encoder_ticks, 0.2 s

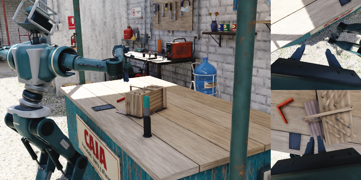R joints 61 80 -51 119 -99 91 43, 412 -377 223, 24 -3 -97, -12 -99 0, 12. L joints 104 82 -89 114 -70 87 -36, 391 324 273, 11 -32 -94, -94 -34 0, 69. Torso joints 369. Base. Camera -1024 -1475 599, 79 56 -24, 57 -82 -3
2745,2962,1472,3404,923,3087,2537,12,3229,2977,1039,3345,1249,3037,1639,69,369,0,0,2048

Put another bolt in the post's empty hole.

2760,2911,1471,3403,955,3144,2482,12,3230,2977,1039,3345,1249,3037,1639,69,369,0,0,2048
